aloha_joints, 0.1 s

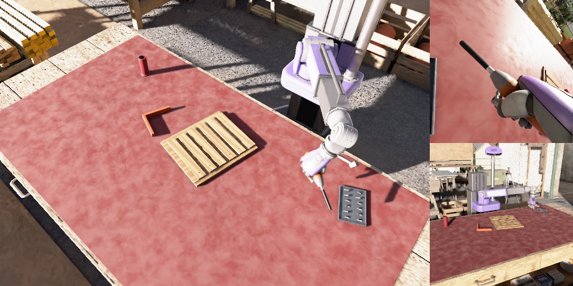R joints -34 102 193 -21 -98 51, 629 334 57, -34 -2 -94, 86 -41 -30, 0, tips 35 65 101, 19 31 74, 5 29 74, -8 25 70, -20 27 71. Torso joints 400. Base. Camera 1391 502 1092, -48 -41 -77, -64 77 0
[-0.592, 1.784, 0.193, -0.364, -1.719, 0.895, 0.00, 0.035, 0.065, 0.101, 0.019, 0.031, 0.074, 0.005, 0.029, 0.074, -0.008, 0.025, 0.070, -0.020, 0.027, 0.071, 0.400, 0.000, 0.000, 0.000]

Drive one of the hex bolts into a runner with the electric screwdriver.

[-0.653, 1.781, 0.214, -0.324, -1.773, 0.988, 0.00, 0.034, 0.069, 0.100, 0.019, 0.030, 0.052, 0.005, 0.029, 0.073, -0.008, 0.028, 0.053, -0.017, 0.027, 0.050, 0.400, 0.000, 0.000, 0.000]
